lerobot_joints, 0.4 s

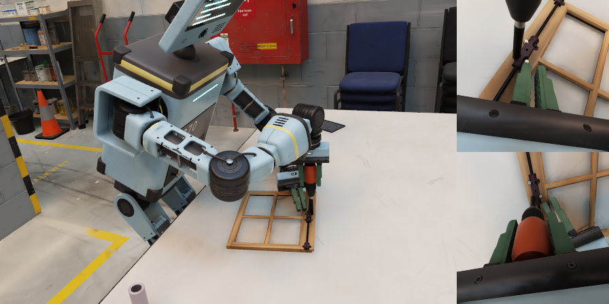R joints 94 16 -72 92 -110 102 149, 494 -37 130, 0 0 -100, -98 -21 0, 38. L joints 54 29 -62 109 -147 41 6, 458 -24 26, 42 -71 -56, -86 -51 0, 7. Torso joints 419. Base. Camera 775 -1096 755, -41 81 -42, 91 41 -11
{"right_j1.pos": 94.3, "right_j2.pos": 15.8, "right_j3.pos": -72.0, "right_j4.pos": 92.2, "right_j5.pos": -110.3, "right_j6.pos": 102.0, "right_j7.pos": 148.8, "right_grip.pos": 34, "left_j1.pos": 53.6, "left_j2.pos": 29.0, "left_j3.pos": -61.8, "left_j4.pos": 109.5, "left_j5.pos": -146.7, "left_j6.pos": 40.7, "left_j7.pos": 6.1, "left_grip.pos": 7, "t1.pos": 419.5, "forward.pos": 0.0, "left.pos": 0.0, "turn_left.pos": 0.0}

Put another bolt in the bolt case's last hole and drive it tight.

{"right_j1.pos": 93.2, "right_j2.pos": 15.5, "right_j3.pos": -70.0, "right_j4.pos": 92.4, "right_j5.pos": -111.3, "right_j6.pos": 103.5, "right_j7.pos": 148.5, "right_grip.pos": 0, "left_j1.pos": 53.6, "left_j2.pos": 28.9, "left_j3.pos": -62.1, "left_j4.pos": 108.9, "left_j5.pos": -146.5, "left_j6.pos": 41.0, "left_j7.pos": 6.1, "left_grip.pos": 8, "t1.pos": 419.2, "forward.pos": -0.2, "left.pos": 0.0, "turn_left.pos": 0.0}
